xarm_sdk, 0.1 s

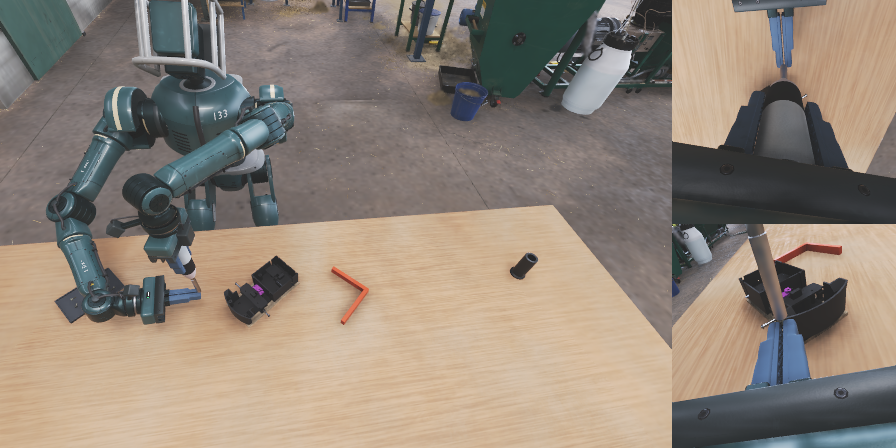R 551 -22 85, -15 97 -21, 99 15 0, 2. L 551 -13 239, 0 -1 -100, -99 14 0, 37. Base. Camera 1007 230 863, -64 15 -75, 16 99 6
right.set_servo_cartesian([551.5, -22.3, 85.1, -180.0, -77.8, 98.8])
right.set_gripper_position(12)
left.set_servo_cartesian([551.1, -12.7, 238.9, 179.8, -0.4, -98.3])
left.set_gripper_position(283)
base.move(0.0, 0.0, 0.0)

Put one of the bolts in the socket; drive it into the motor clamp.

right.set_servo_cartesian([551.3, -22.1, 86.5, -180.0, -78.1, 98.9])
right.set_gripper_position(1)
left.set_servo_cartesian([551.1, -12.5, 239.3, 180.0, -0.5, -98.7])
left.set_gripper_position(0)
